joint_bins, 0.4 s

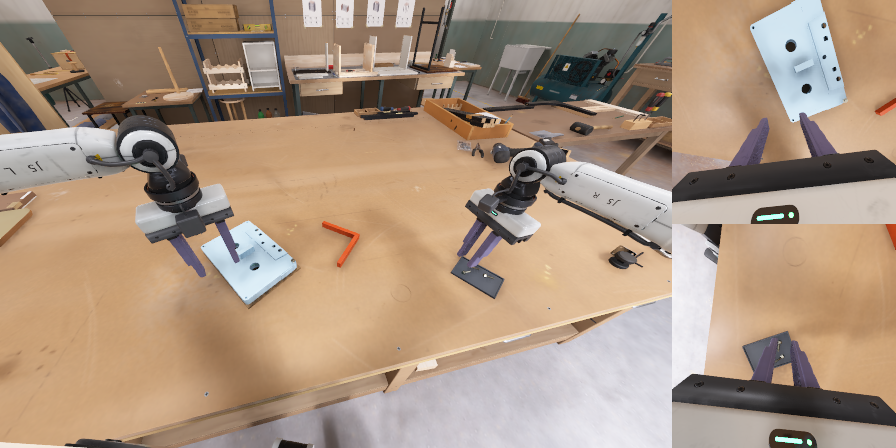R joints 82 42 -84 73 -92 87 -86, 554 -278 72, -2 7 -100, 90 44 1, 25. L joints 109 64 -108 114 -83 86 -92, 410 298 140, 0 0 -100, 64 -77 0, 58. Torso joints 311. Base. Camera 152 11 525, 72 10 -68, 13 -99 0

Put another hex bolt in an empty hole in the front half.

122 130 122 132 115 119 128 44 128 128 128 128 128 128 128 115 128 128 128 128
